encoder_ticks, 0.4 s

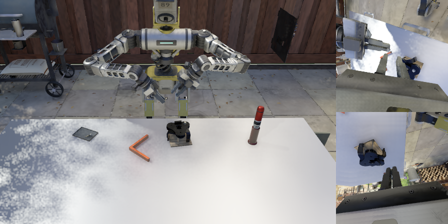R joints 73 40 -73 105 -82 64 149, 431 -26 939, 0 63 -78, -100 0 0, 5. L joints 74 41 -65 106 -80 72 -115, 433 41 986, 0 -63 -78, -7 78 -62, 24. Torso joints 376. Base. Camera 1594 -27 1685, -82 2 -58, 2 100 1
2874,2508,1213,3244,1117,2774,3738,5,2885,2514,1304,3250,1136,2865,737,24,376,0,0,2048

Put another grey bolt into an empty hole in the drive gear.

2874,2497,1214,3250,1108,2761,3760,0,2873,2520,1316,3258,1145,2853,689,24,376,0,0,2048
